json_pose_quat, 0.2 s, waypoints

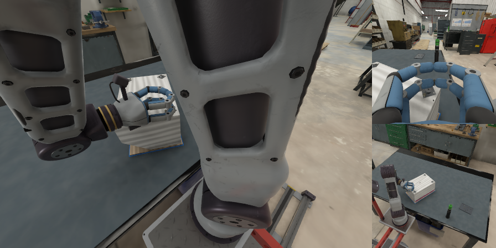R 581 -33 222, -1 -99 -11, -100 1 5, 0, tips 18 -7 130, 18 6 130, -18 9 131, -18 -8 131. Base. Camera 311 138 437, 53 -45 -72, -65 -76 0
{"arm": {"position": [0.581, -0.033, 0.222], "rotation": [0.488, 0.536, -0.516, 0.457], "gripper": 0.000, "thumb": [0.018, -0.007, 0.130], "index": [0.018, 0.006, 0.130], "middle": [-0.018, 0.009, 0.131], "ring": [-0.018, -0.008, 0.131]}, "base": [0.000, 0.000, 0.000]}

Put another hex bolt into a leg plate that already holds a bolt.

{"arm": {"position": [0.581, -0.031, 0.220], "rotation": [0.488, 0.535, -0.518, 0.455], "thumb": [0.018, -0.007, 0.129], "index": [0.018, 0.005, 0.129], "middle": [-0.018, 0.004, 0.129], "ring": [-0.018, -0.004, 0.129]}}
